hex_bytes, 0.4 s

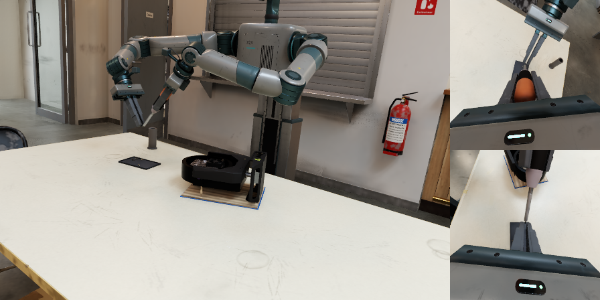R -318 300 1438, 47 81 -36, -61 1 -79, 7. L -236 209 1375, -51 76 40, 17 -36 92, 35. Base. Camera 475, 2 26 97, 100 -8 0

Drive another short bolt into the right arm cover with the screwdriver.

73A7EC89D7EF6FFBE0EEF62981259291965A7FBCD3800800800
